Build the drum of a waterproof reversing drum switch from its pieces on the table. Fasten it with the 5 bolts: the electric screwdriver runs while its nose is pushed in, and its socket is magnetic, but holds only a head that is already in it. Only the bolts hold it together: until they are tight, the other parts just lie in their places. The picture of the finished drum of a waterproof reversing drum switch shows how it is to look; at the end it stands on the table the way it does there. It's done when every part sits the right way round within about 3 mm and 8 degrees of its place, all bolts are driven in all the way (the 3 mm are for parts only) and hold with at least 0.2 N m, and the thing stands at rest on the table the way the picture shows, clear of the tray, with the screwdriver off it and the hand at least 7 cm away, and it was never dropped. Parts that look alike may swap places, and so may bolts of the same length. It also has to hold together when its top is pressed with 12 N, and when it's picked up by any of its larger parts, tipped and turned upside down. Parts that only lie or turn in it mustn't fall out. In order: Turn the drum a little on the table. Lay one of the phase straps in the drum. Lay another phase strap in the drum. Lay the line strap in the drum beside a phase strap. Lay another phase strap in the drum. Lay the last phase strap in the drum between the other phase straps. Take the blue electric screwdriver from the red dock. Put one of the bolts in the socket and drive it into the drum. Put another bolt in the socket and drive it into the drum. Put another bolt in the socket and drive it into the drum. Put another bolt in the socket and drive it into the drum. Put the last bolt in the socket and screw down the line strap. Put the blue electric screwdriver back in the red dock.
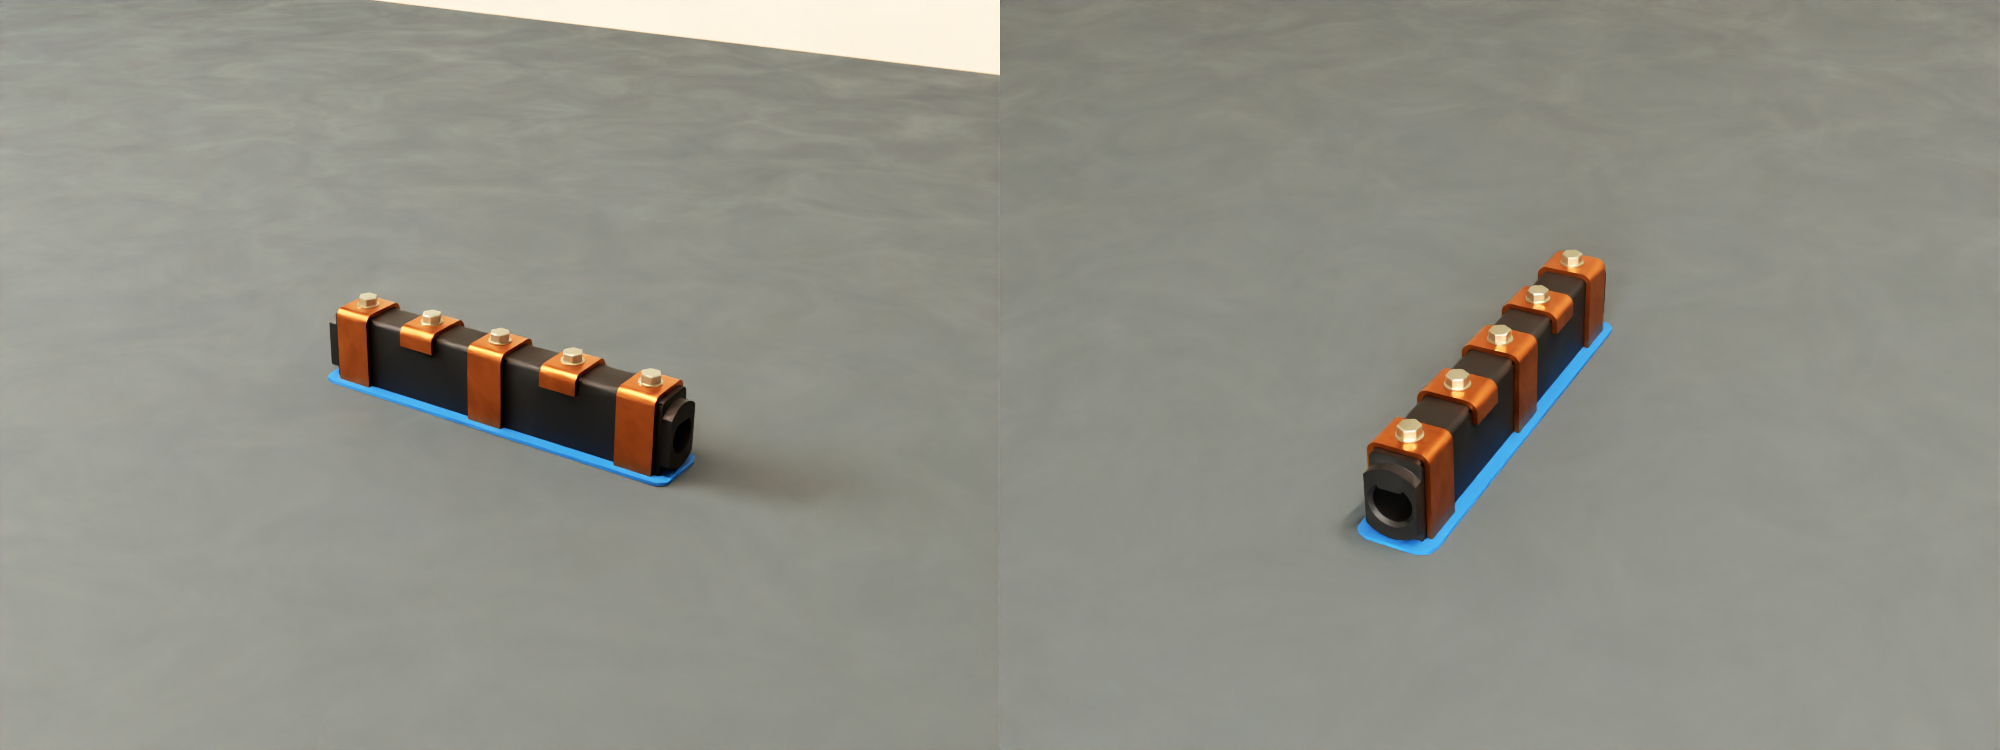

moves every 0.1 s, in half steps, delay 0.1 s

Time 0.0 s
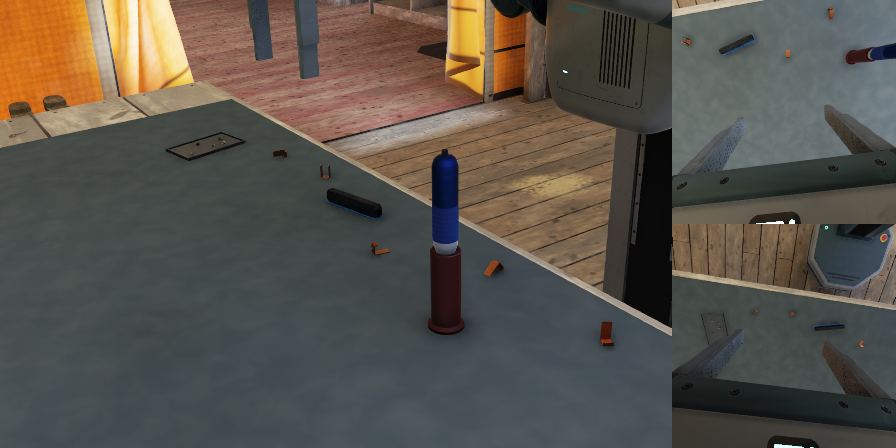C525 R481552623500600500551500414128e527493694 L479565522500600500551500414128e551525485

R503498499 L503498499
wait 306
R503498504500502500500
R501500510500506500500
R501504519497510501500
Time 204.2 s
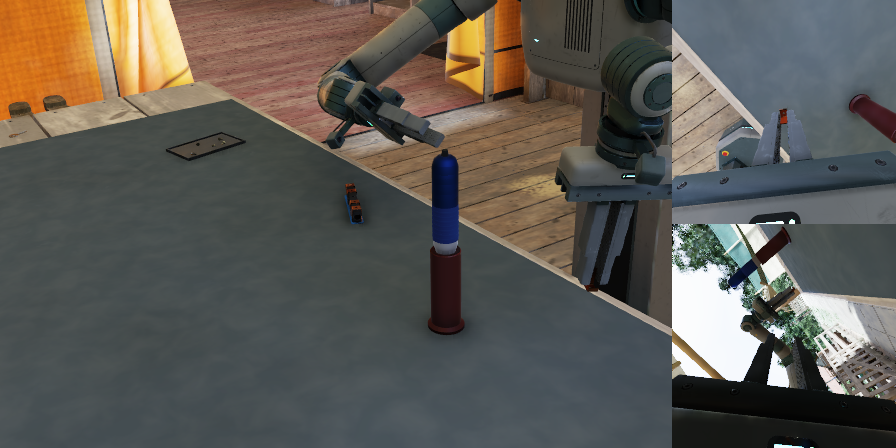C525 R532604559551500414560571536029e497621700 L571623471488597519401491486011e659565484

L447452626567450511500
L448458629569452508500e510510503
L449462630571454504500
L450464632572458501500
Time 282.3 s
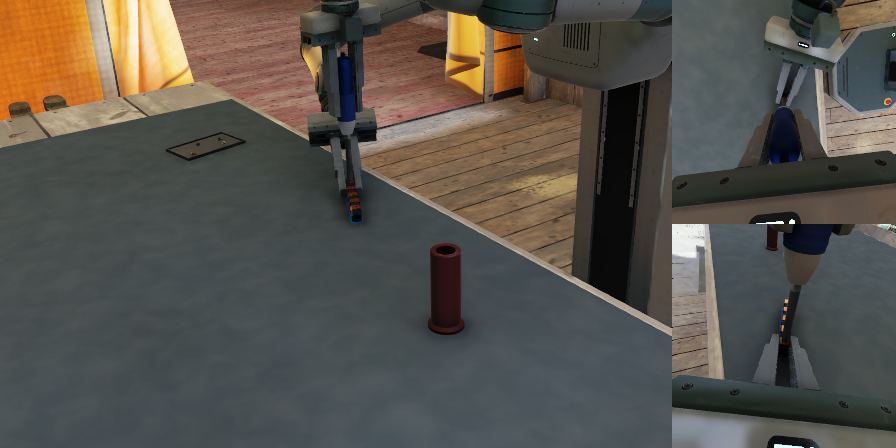C525 R498639584508553416400500491016e487593725 L497602586500600501587500550033e559545528

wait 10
L503504499
L503496499
L503490499
L504488497
L504488497
L504484497
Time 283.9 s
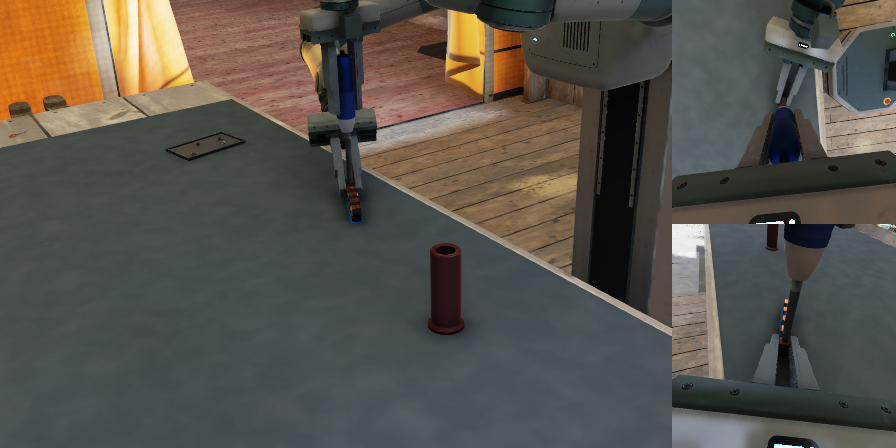C525 R498639584508553416400500491016e487593725 L497601586500600501587500550033e559544528

L504476497499494502500
R503502499499500502515 L505468496499488502500
R504504502502500501510 L508456490500474500500
L513448480500464500500
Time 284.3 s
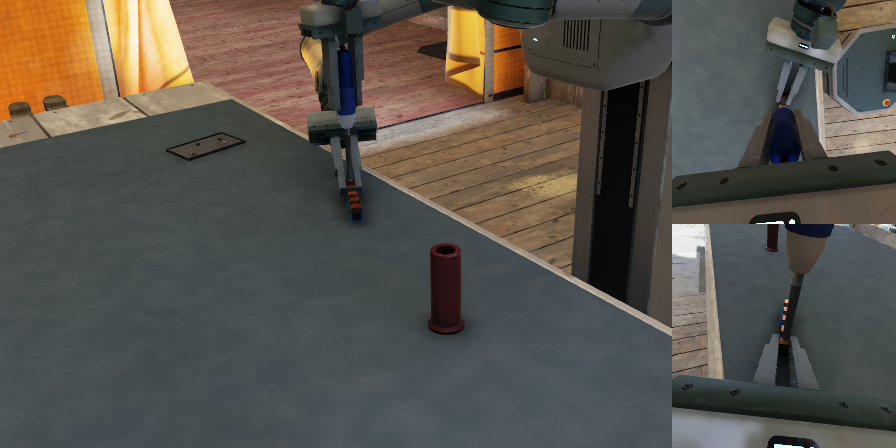C525 R498639584508553416400500491028e487592724 L497599586499600500585500552033e559543528

L515438469500454500500
L517436461500452500500
R503488506 L515444465500456500500
R500476516 L511452472500464500500
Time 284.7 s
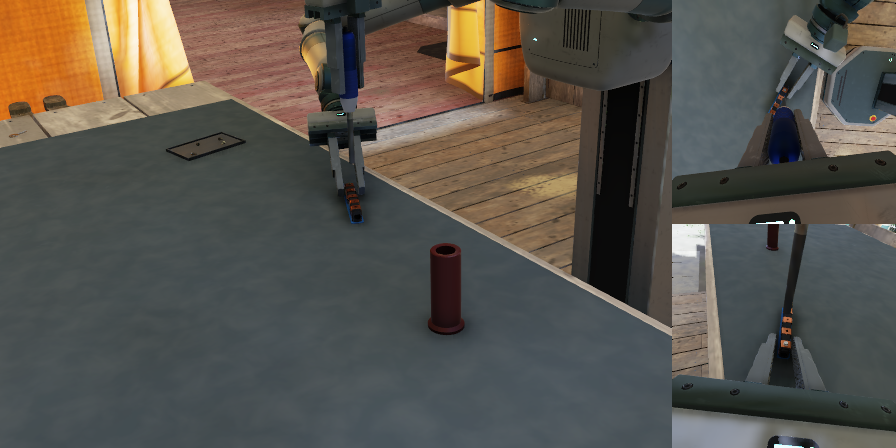C525 R498639584508553416400500491026e487592725 L499590582499600500571500571033e562537525

R499460527 L509468484500478500500
R498450533 L506480494500488500500
R493448542505498503500 L504492497
R482450549510496508500
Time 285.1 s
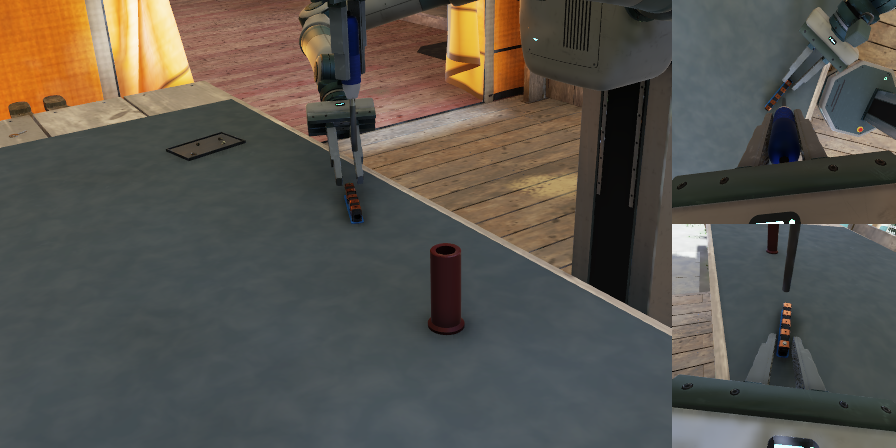C525 R497633588507554416400500491026e487587730 L500584578500600500558500581033e565533524

R462458566518494512500
R441466582525492516500e502418542
R423474595532490517500
R413478601533488518484
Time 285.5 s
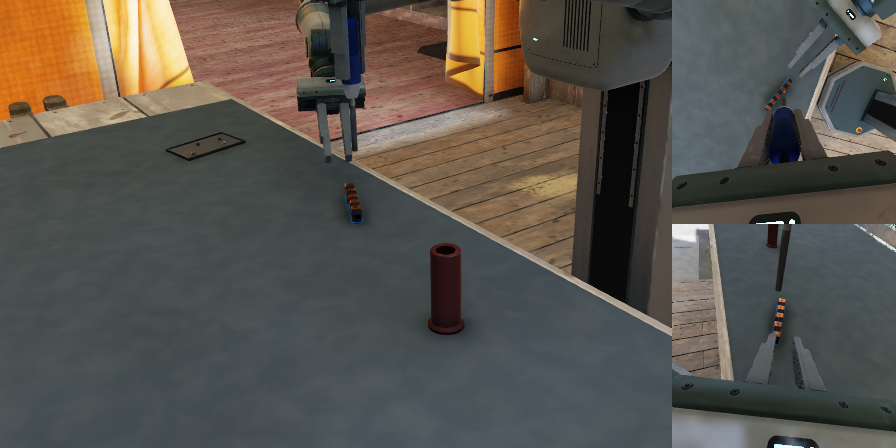C525 R491627598506561421401495488026e487578736 L500584578500600500558500582033e565533524

R407486599536486517500
R402486595536486517500
R401490594536486517500
R401492594534484517500
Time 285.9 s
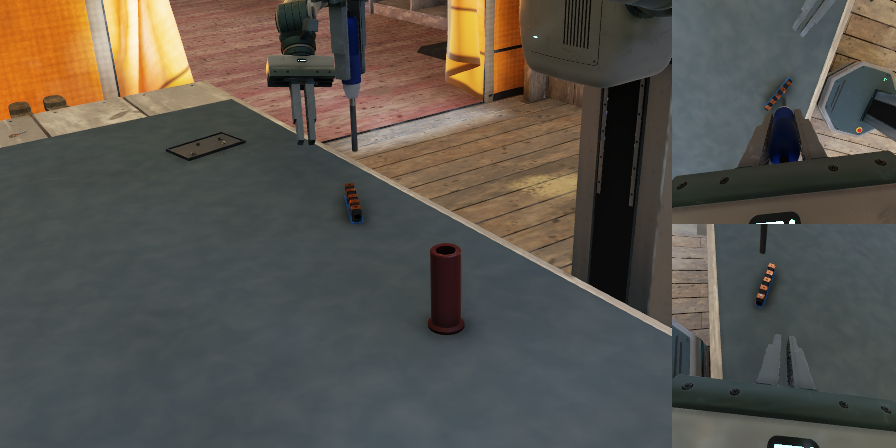C525 R476624615504575435403487479010e489568742 L500584578500600500558500582033e565533524

R400496596537484516500e493468492
R395498595537484516500
R394500597538484514500
R394502597538484514500
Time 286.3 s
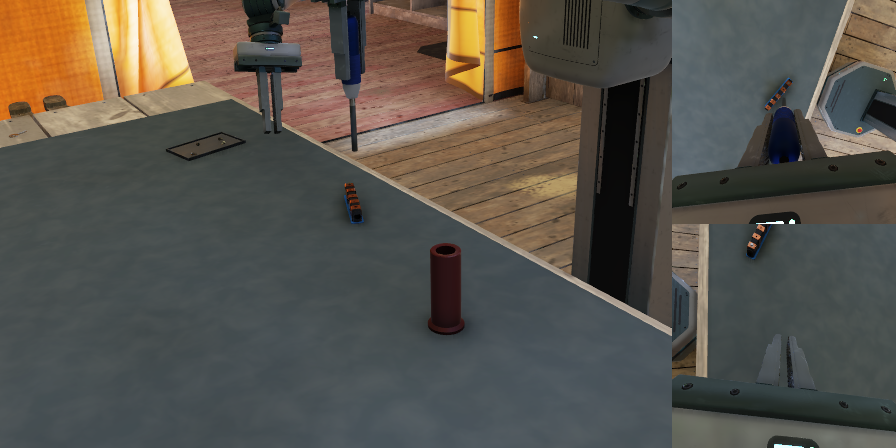C525 R458623630502587451407484467010e488562742 L500584578500600500558500582033e565533524

R396508598537482511500
R396510598537482511500
R399516597537482511500e480484457
R400518596539482512500
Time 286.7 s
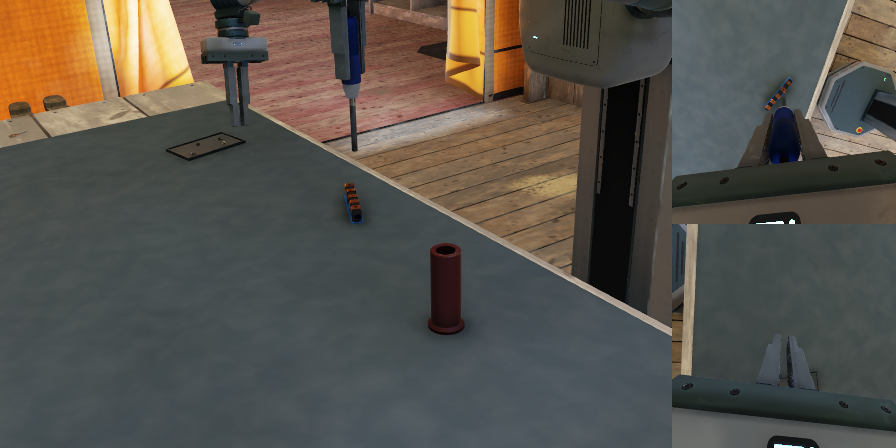C525 R440624647501595470412486454010e487560738 L500584578500600500558500582033e565533524

R401522597539482512500
R402526595538482509500
R413532584535484508500
R426536569531486506500
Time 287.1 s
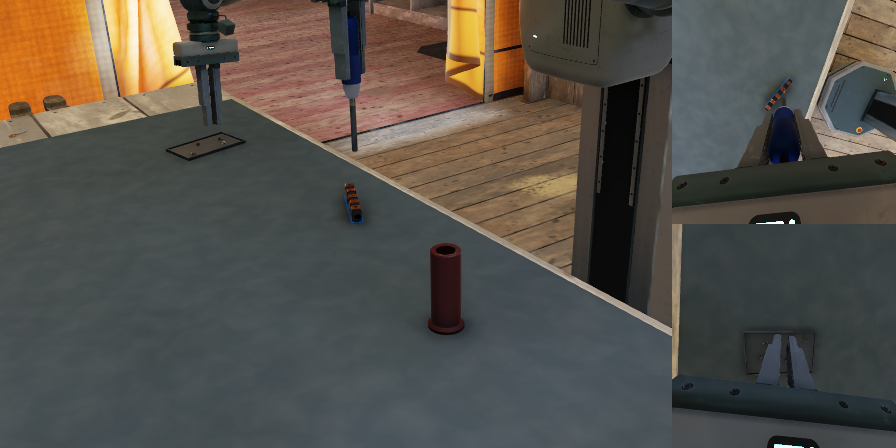C525 R421628665497600492419493441010e483558729 L500584578500600500558500582033e565533524

R447536546525490505500
R467532527518492505500
R484522512511496504500
R495510504507498504500
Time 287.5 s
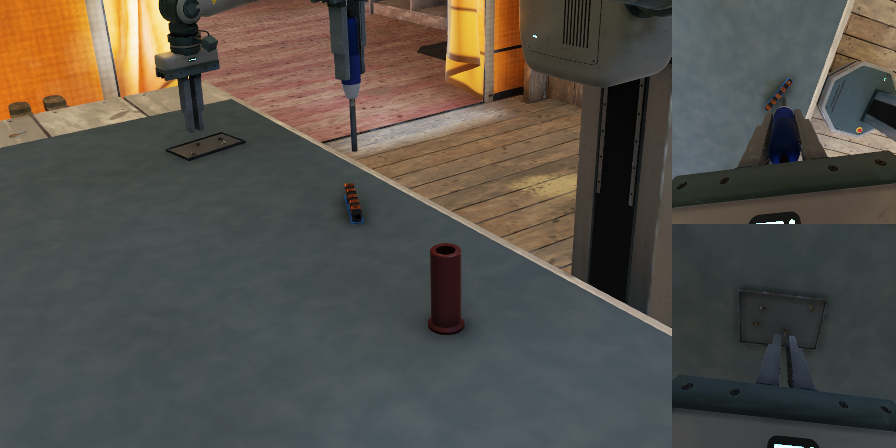C525 R412634672496600504423500436010e481559723 L500584578500600500558500582033e565533524

hold
hold
R503498499
hold
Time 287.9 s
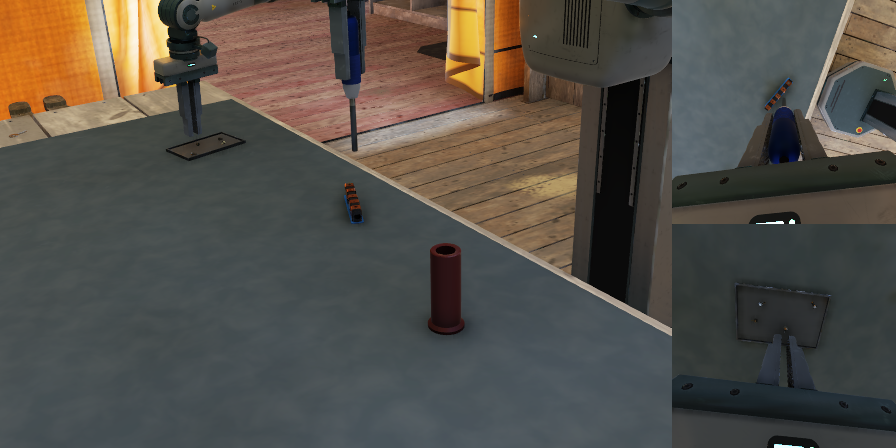C525 R411635673495600507424501435010e481559722 L500584578500600500558500582033e565533524

hold
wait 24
R502506501500504500500
R504516502500508500500
R504524502500510500500
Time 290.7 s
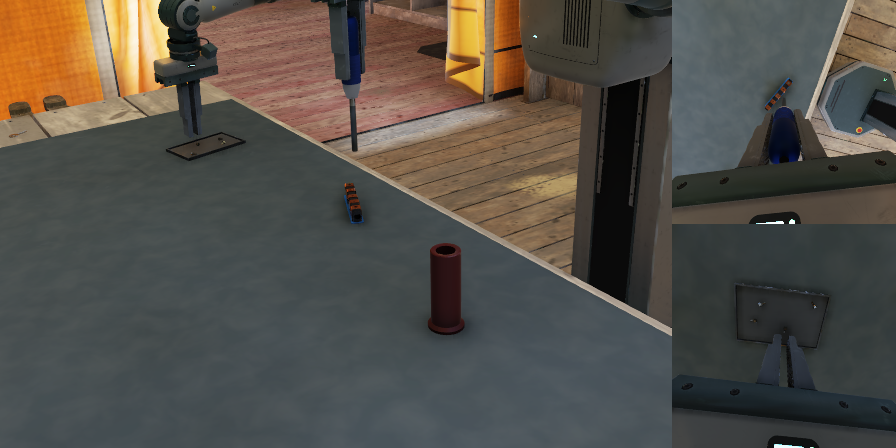C525 R411637673495600507423501437010e481560722 L500584578500600500558500582033e565533524

R502526501500510500500
R502520501
R502514501499504502500
R502506501
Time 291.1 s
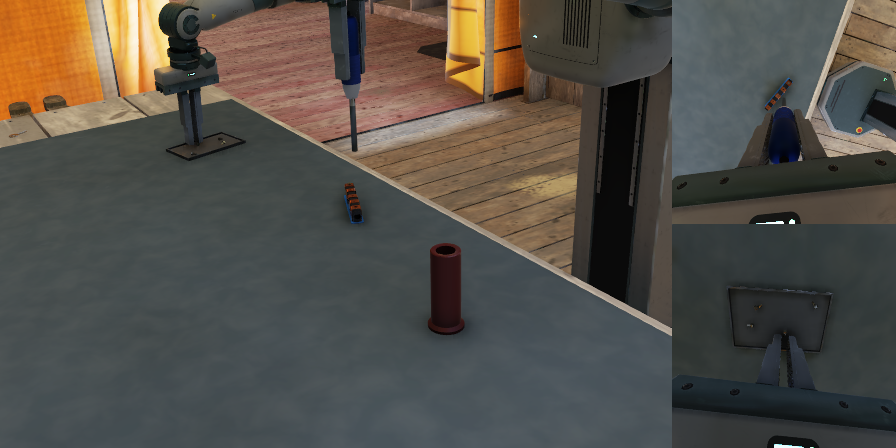C525 R411641673495600507420501440010e481562721 L500584578500600500558500582033e565533524

hold
R502500501
hold
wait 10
R502500501502500501490
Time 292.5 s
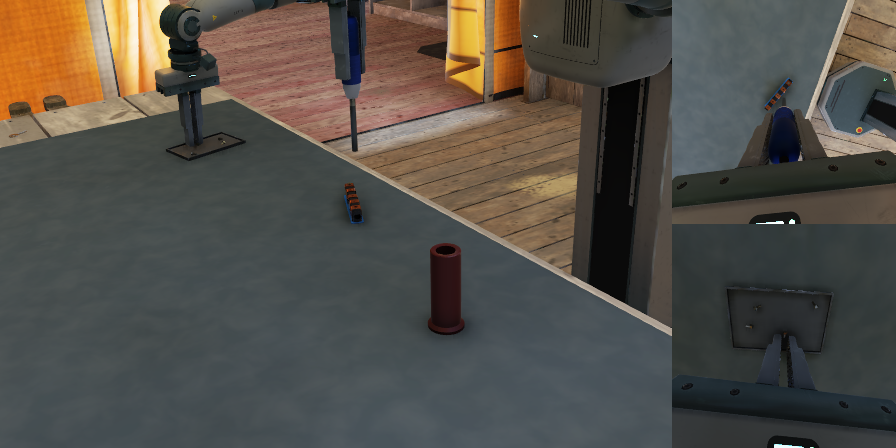C525 R411641673495600507420500441010e481562721 L500584578500600500558500582033e565533524

hold
hold
R503500499500500500500
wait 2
R503496499
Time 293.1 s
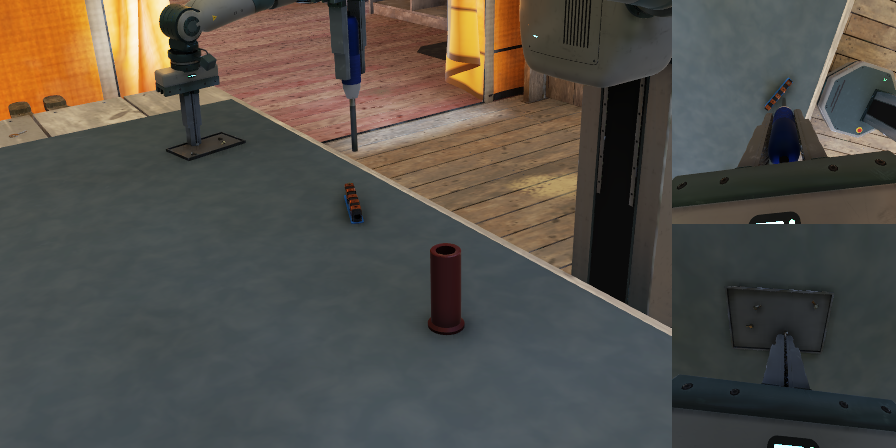C525 R411641673495600507420500441002e481562721 L500584578500600500558500582033e565533524

R503482499
R506468497498500499500
R516452488493504501500
R531450473485506499500
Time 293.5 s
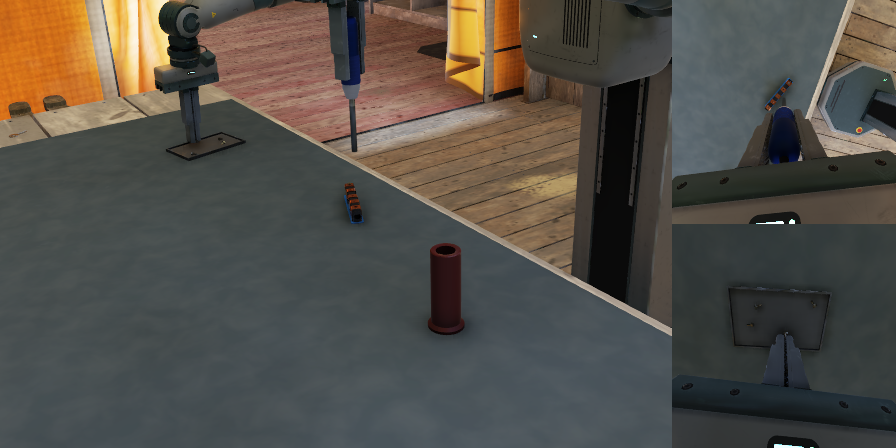C525 R411639673495600506419500441002e481561721 L500584578500600500558500582033e565533524

R551450453476510498500
R571456434470512497500
R587462420464514494500
R598470412461514492500
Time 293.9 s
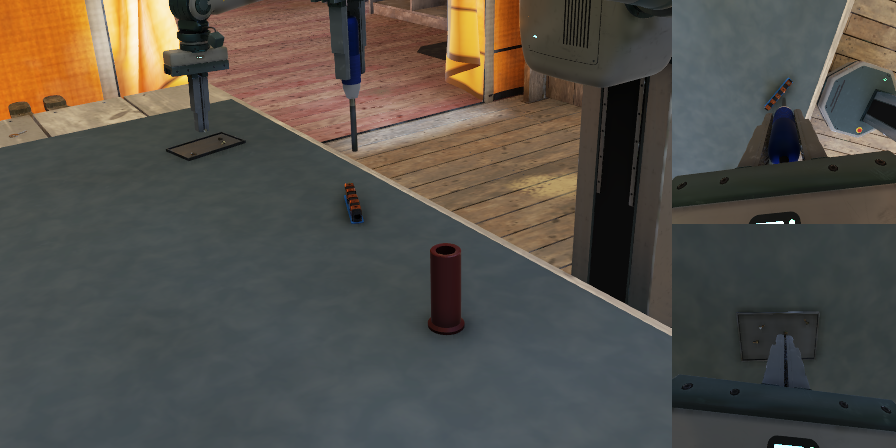C525 R421631663496600491416492447002e483559731 L500584578500600500558500582033e565533524

R604474406459514491500
R603478404457514490500e518512542
R602480401458514489500
R600482400458514489500
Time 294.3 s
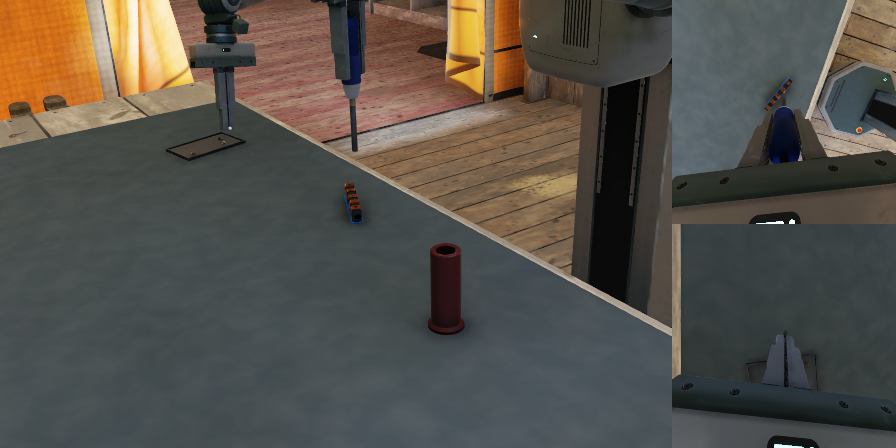C525 R436627650498596472412485456002e486561737 L500584578500600500558500582033e565533524

R604484397459514487500
R604486397459514487500
R604488397458514486500
R601490398459512484500
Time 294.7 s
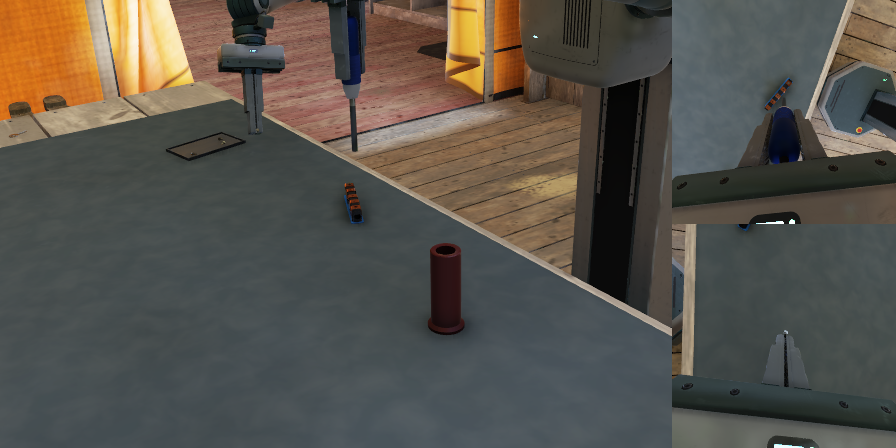C525 R453625633501587451407483467002e489564742 L500584578500600500558500582033e565533524

R598490396459512484500e504530502
R598492396459510484500
R598494396459510484500
R599496399459510482500
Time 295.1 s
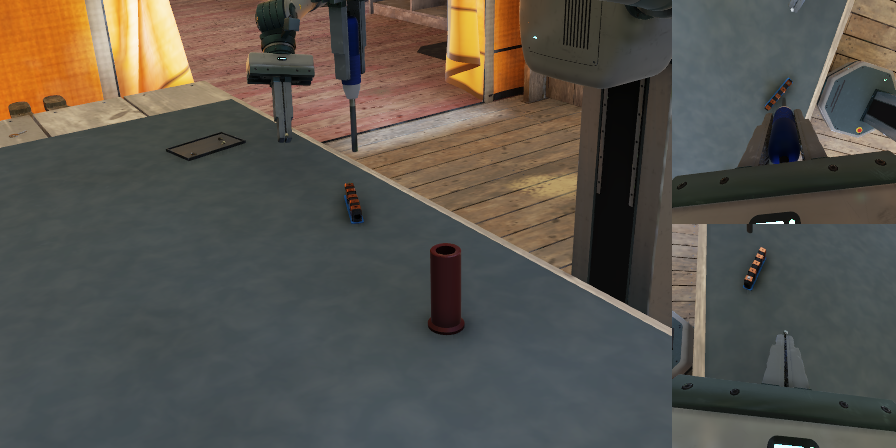C525 R469624616504573432404485478002e490569743 L500584578500600500558500582033e565533524

R599496399459510482500
R597496398461508483500
R593496396462508482500
R585494399464506483500e495574447
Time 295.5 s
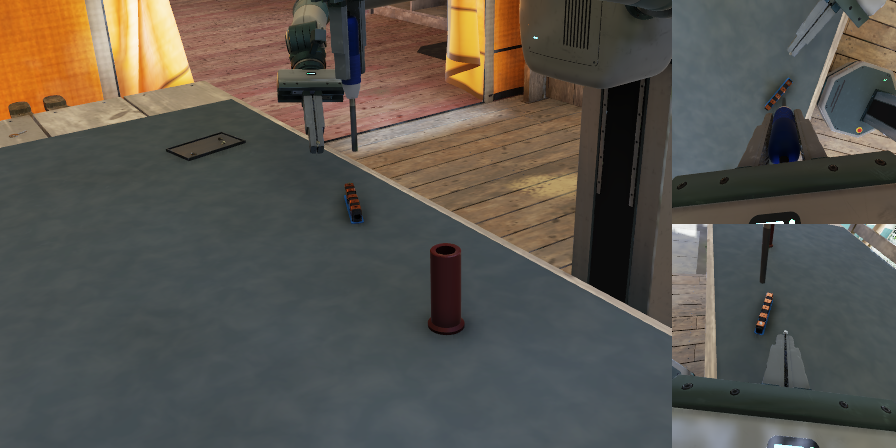C525 R485624599507556417401491486002e489577740 L500584578500600500558500582033e565533524

R572496407466504483500
R555498421471504486500
R537500441478504490500
R522502460
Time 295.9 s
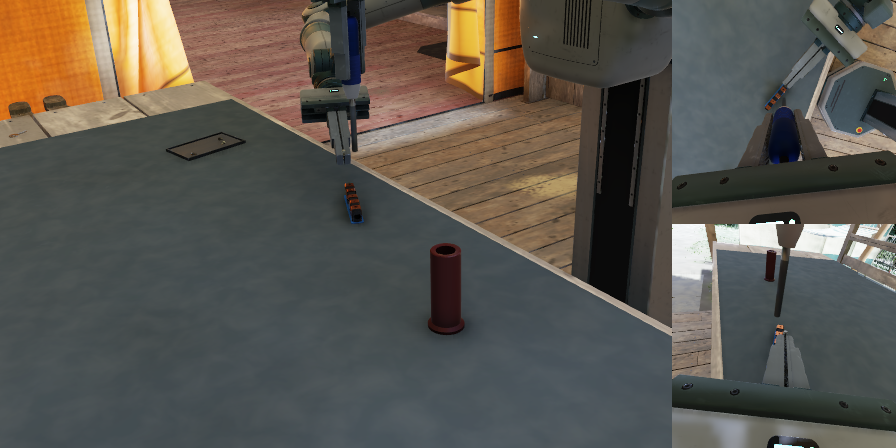C525 R496624584509539408401498490002e489590731 L500584578500600500558500582033e565533524

R512500477493502496500
hold
hold
hold
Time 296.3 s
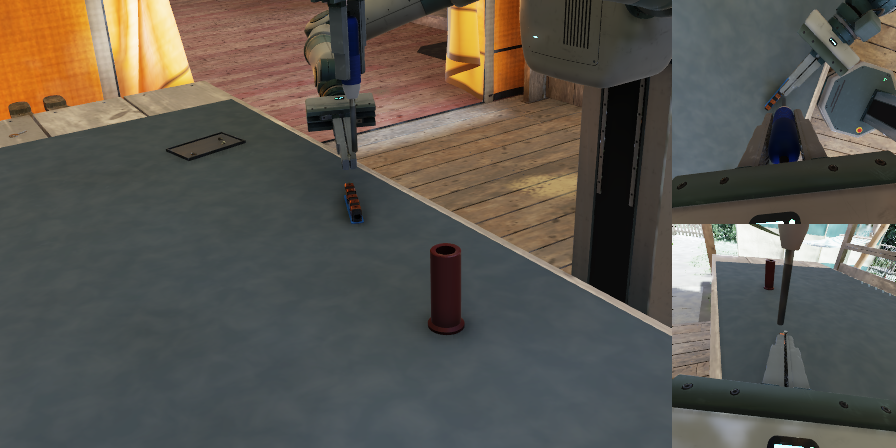C525 R498624580509535407400500491002e490596728 L500584578500600500558500582033e565533524

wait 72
L502496501
L496498503500496500500
L492500507500494500500
L489502508500490500500
L492504507
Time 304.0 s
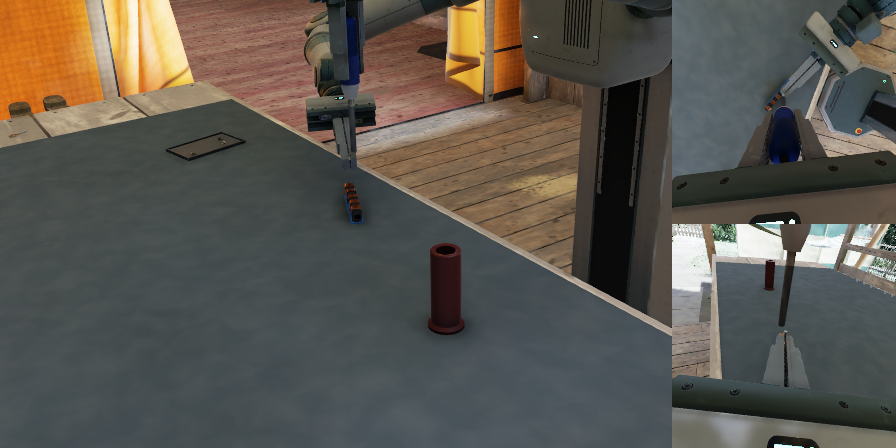C525 R498624580509535407400500491002e490597728 L499584578500600500556500583033e564533525

L496504503499494502500
L500502500
L502500501
L502500501
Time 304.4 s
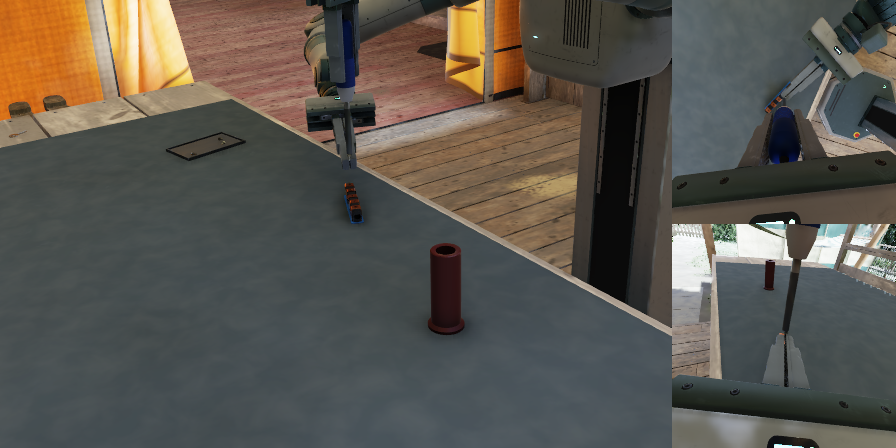C525 R498624580509535407400500491002e490597728 L498585579500600500553500585033e563533526

L501498498
L502498496
L505498498
L507498499500496500500
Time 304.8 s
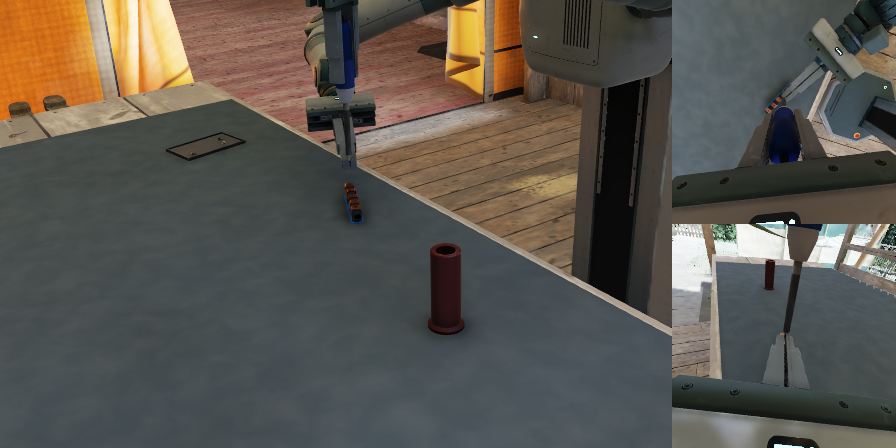C525 R498624580509535407400500491002e490597728 L497586579499600500553500585033e563533526

L505498503500488500500
L503496504500478500500
L501498503500472500500
R503496499499500502500 L499498502500488500500
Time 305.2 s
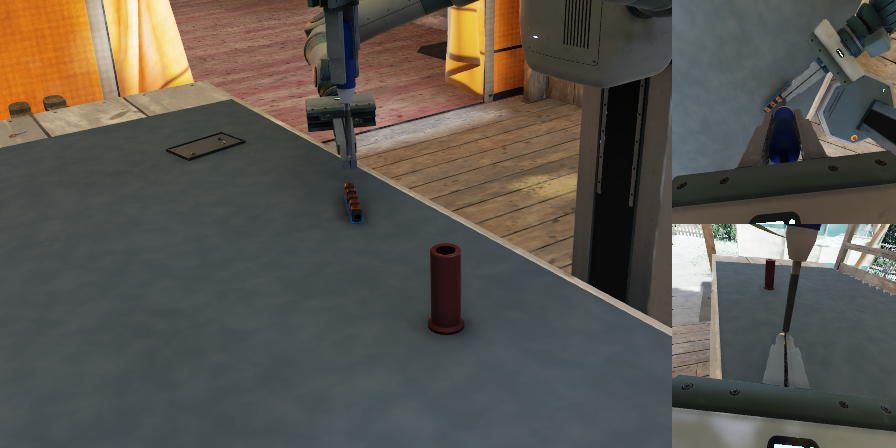C525 R498624580509535407400500491002e490596728 L498586579499600500546500589033e563533526

L501498498500528500500
L504498497500558500500
L504498497502556501500
R504498500 L505498498500526500500
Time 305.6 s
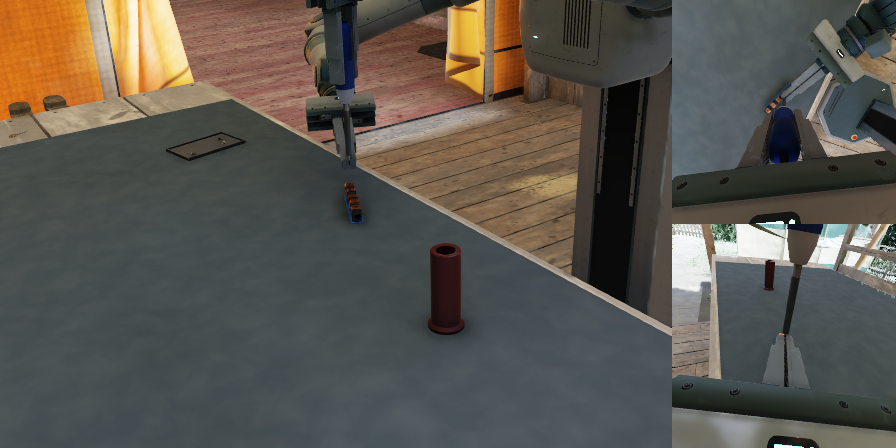C525 R498624580508534407400500491001e490597728 L497586580500600500555500584033e562534526

L505496498500482500500
L503496499500458500500
L503496499499462502500
hold
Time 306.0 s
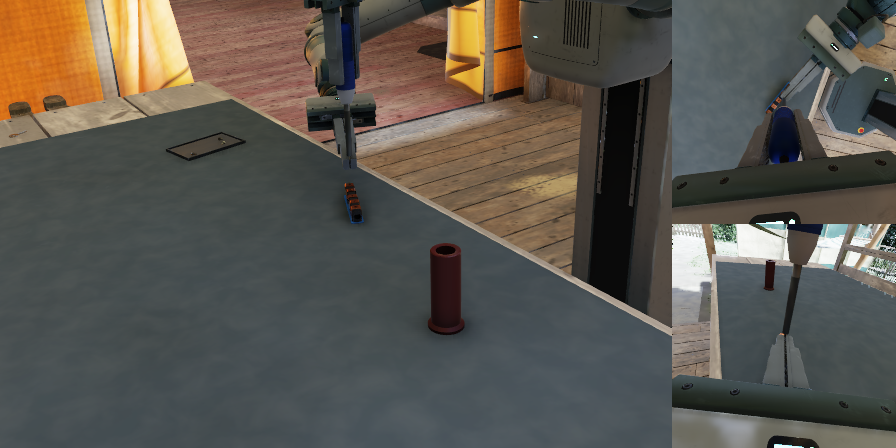C525 R498624580508534406400500491001e491597728 L497586579500600501556500583033e563534526

hold
hold
hold
hold
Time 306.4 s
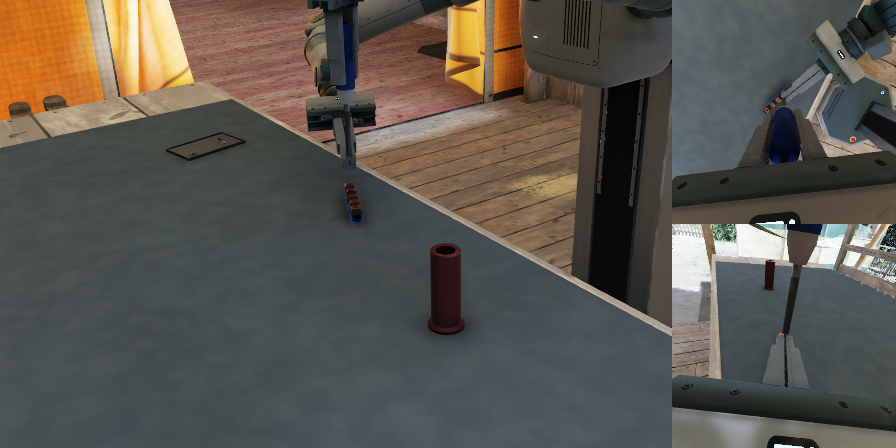C525 R498624580508534406400500491001e491597728 L497586579500600500549500587033e563534526

hold
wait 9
R504498500500500500524
hold
hold
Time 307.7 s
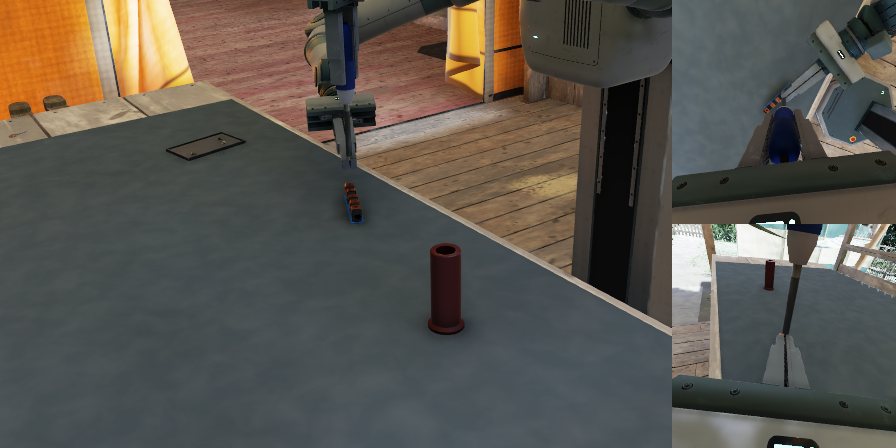C525 R498624580508534407400500491003e491597728 L497586579500600500549500587033e563534526

R503498499
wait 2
R504498502
R503494511
R502492522
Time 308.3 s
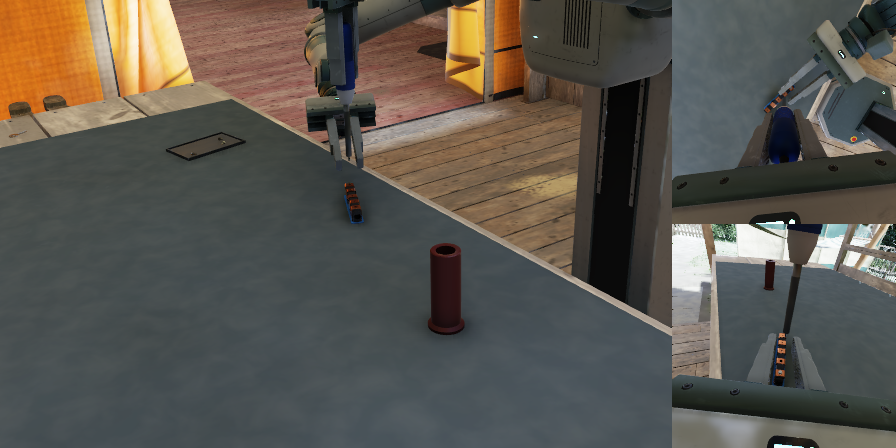C525 R498624580508534406400500491026e491597728 L497586579499600500549500587033e563534526

R500488530e498466524
R500490534504500502500 L504498500
R499496531508498502500 L505510498
R501508528515498501500 L505526498
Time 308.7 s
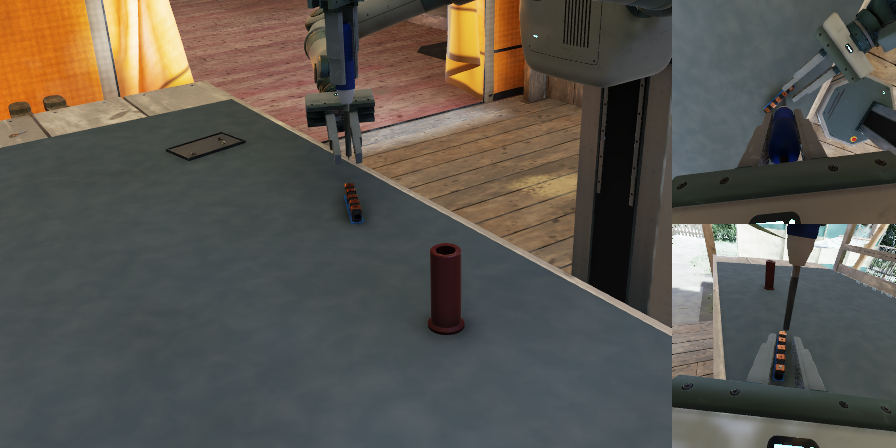C525 R498623585508535407400500491026e491593732 L497586579499600500549500587033e563533526

R500524525522498501500 L505546498
R503536520528500504500 L505556498
R503538511526500503500 L505554498501500498500
R504532502521500503500 L504540500
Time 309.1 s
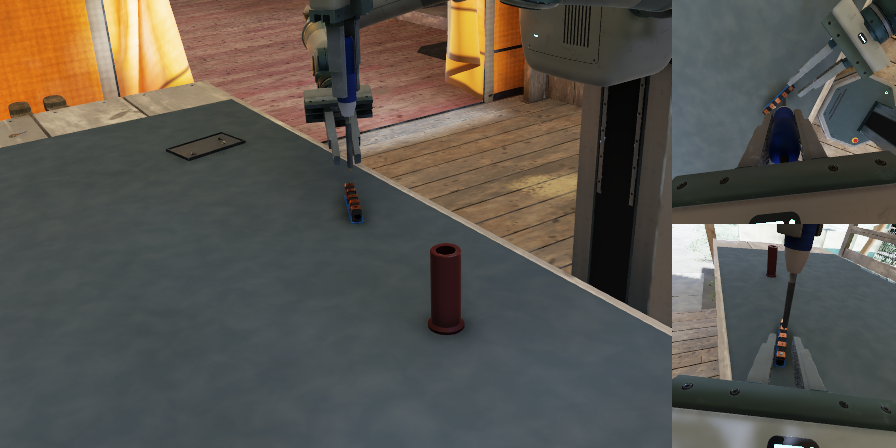C525 R497627589508547412400499490026e489588733 L498594579499600500549500587033e563539524

L504522500
R504506497506500501500
R503500499
hold
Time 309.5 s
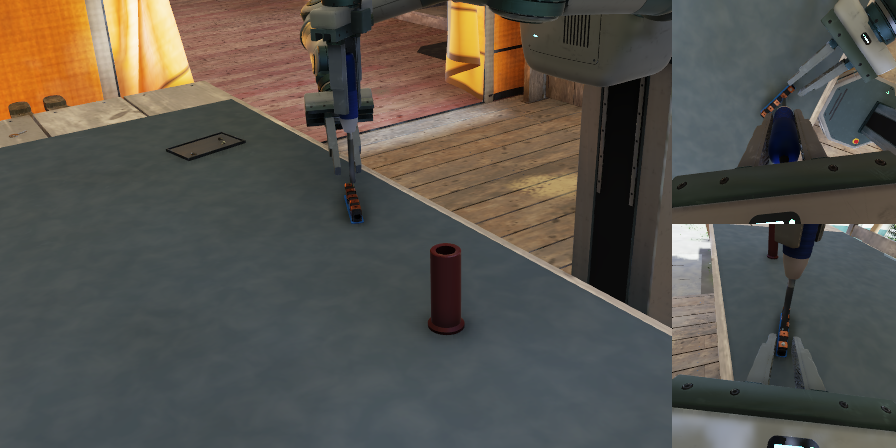C525 R497631589508553415400499490026e489588731 L498599579500600500549500587033e562541524

L503496499
hold
hold
hold
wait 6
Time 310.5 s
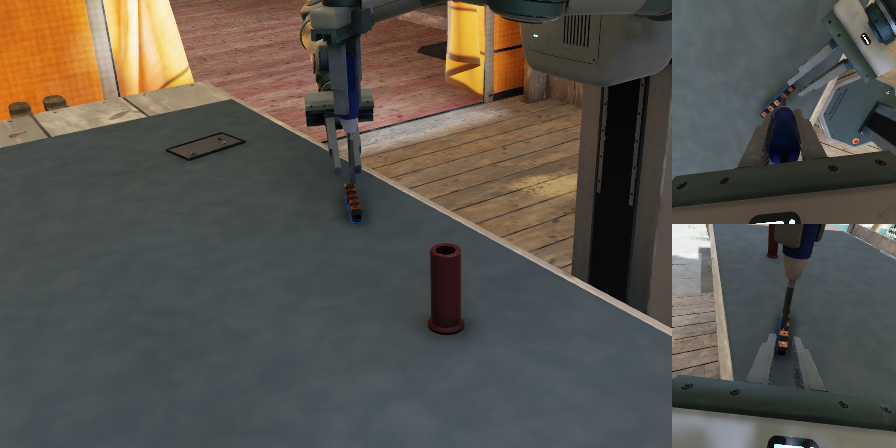C525 R497631589508553416400499490026e488588731 L498599579500600500549500587033e562541524

hold
hold
hold
hold
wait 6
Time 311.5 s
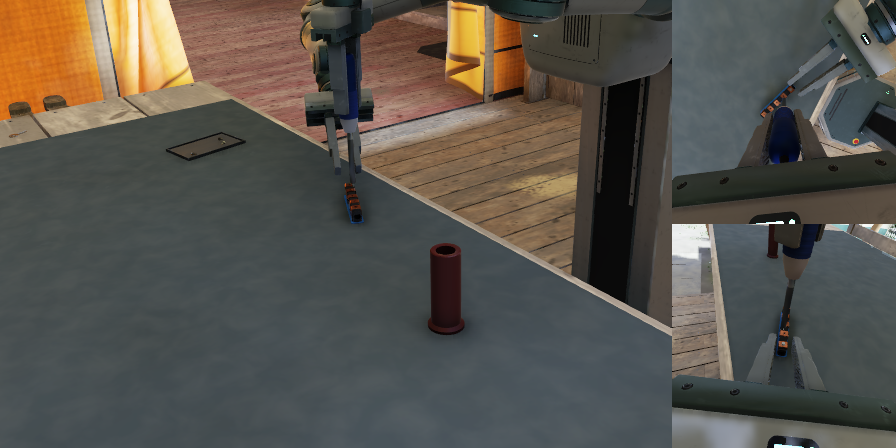C525 R497631589508553416400499490026e488588731 L498599579500600500549500587033e562541524

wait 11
R503506495 L499498502
R503514490 L496500503
R503522486 L495502504
R504524484 L498502504
R505524482 L502502501
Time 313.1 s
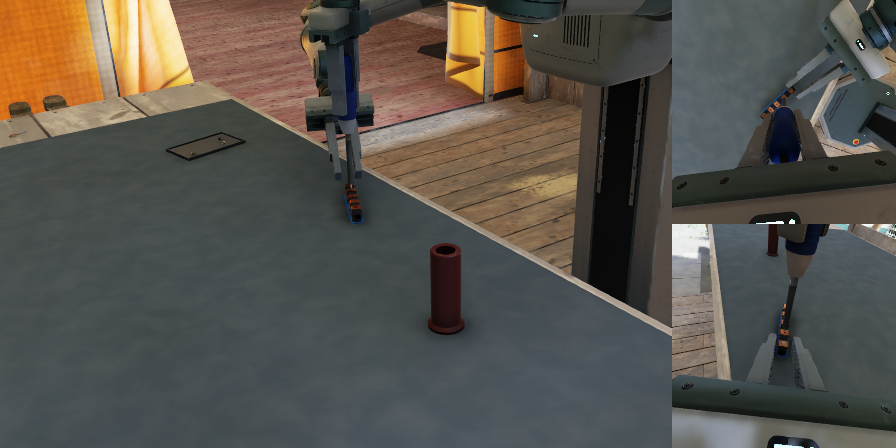C525 R497633588508553416400499490026e488589729 L497599580500600500549500587033e562541524

R505524482 L503500499
R504522484
R504520484 L504498497
L505498498
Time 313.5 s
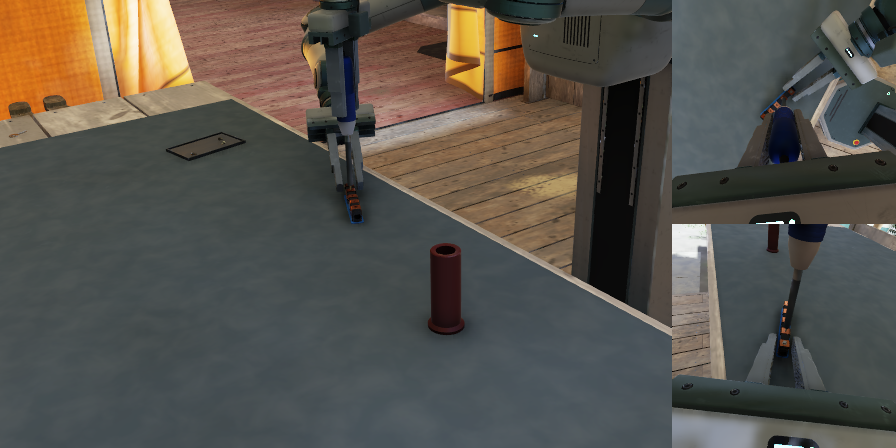C525 R498637585508553416400499490026e489593727 L497600580500600500549500587033e562542525

R503506495 L506498501
hold
L503496504
hold
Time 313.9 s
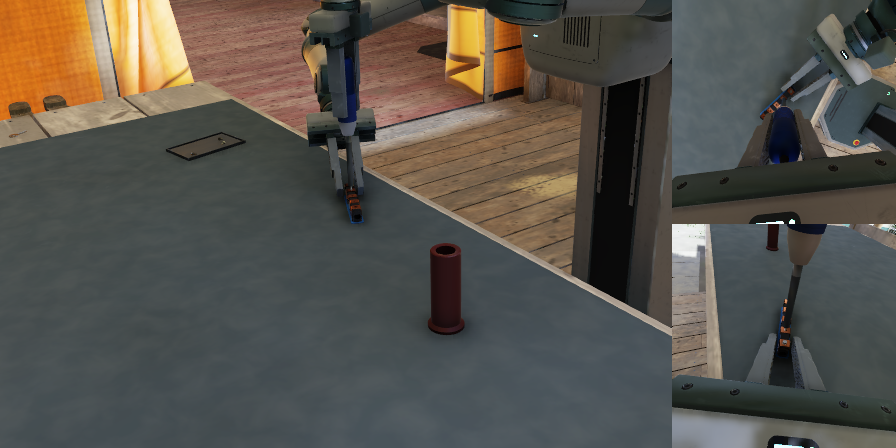C525 R498639584508553416400499490026e489594725 L497600580500600500549500587033e562542524

L498496499
hold
L500498496
L504498497
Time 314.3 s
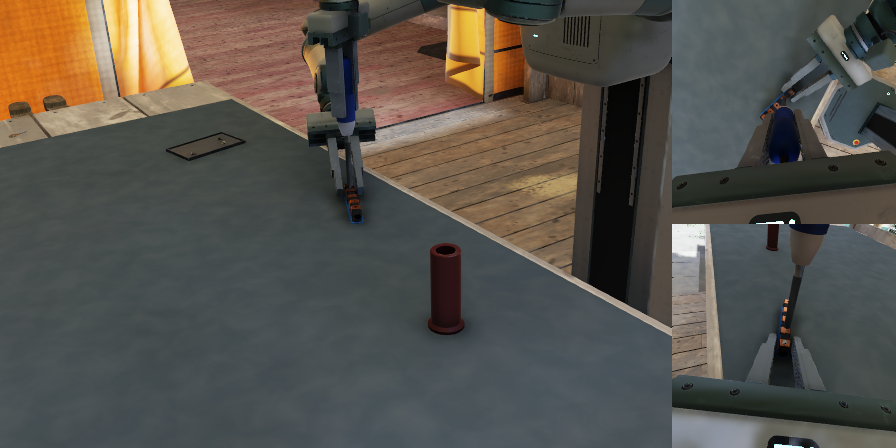C525 R498639584508553416400499490026e489594725 L497600580500600500549500587033e561542525

R503498499 L505500498
hold
L506500501
hold
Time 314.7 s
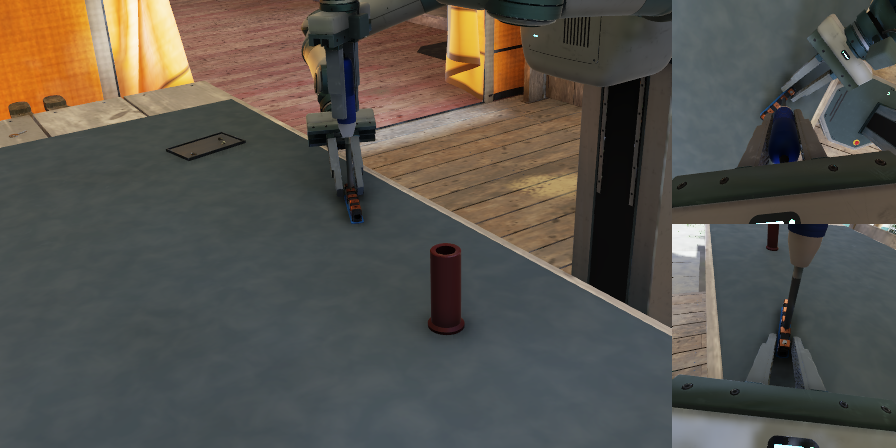C525 R498639584508553416400499490026e489594725 L497601580500600500549500587033e562542524

hold
hold
hold
hold
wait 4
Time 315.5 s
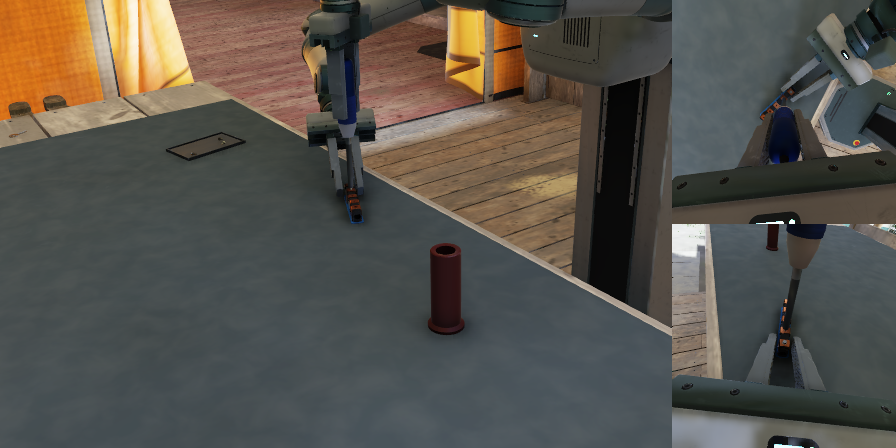C525 R498639584508553416400499490026e489594725 L497601580500600500549500587033e562542524

hold
hold
hold
hold
L503496499
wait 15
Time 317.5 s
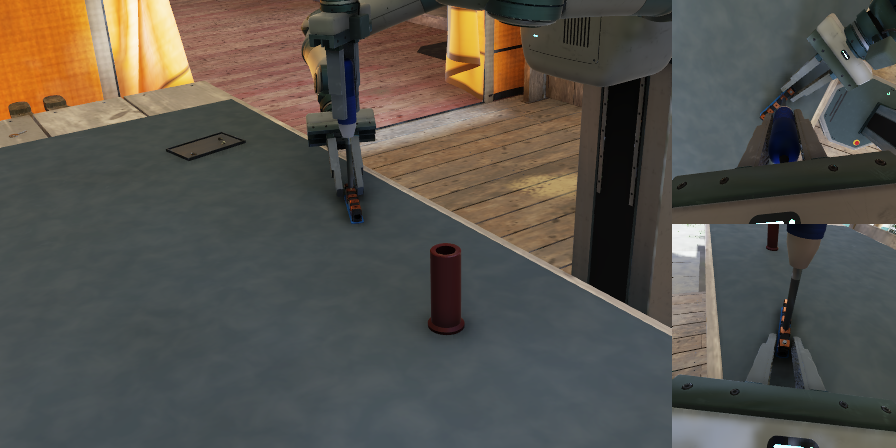C525 R498639584508553416400499490026e489594725 L497601580500600500549500587033e562542524

hold
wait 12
R503498499502500501495
L503498499
hold
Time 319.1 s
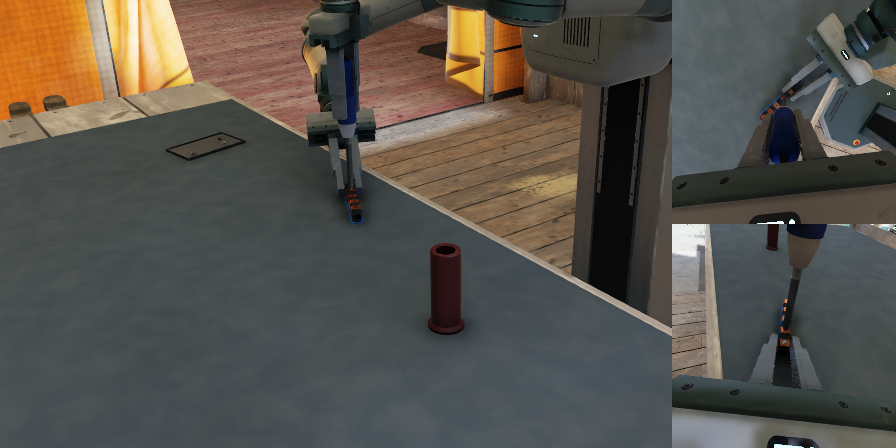C525 R497639584508553416400499490021e489594725 L497601580500600500549500587033e562542524

L502498501
hold
L502498501
R503498499500500500490
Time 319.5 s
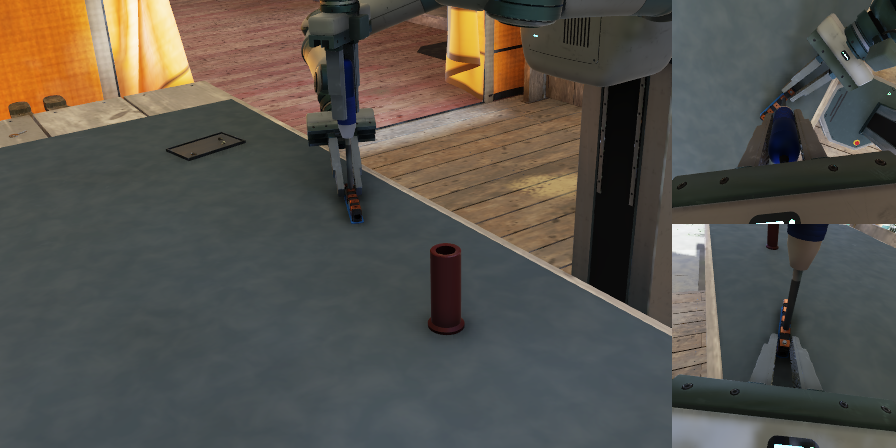C525 R498639584508554416400499490021e489594725 L497601580500600500549500587033e562542525

L504498497
hold
L505498496
L504498493
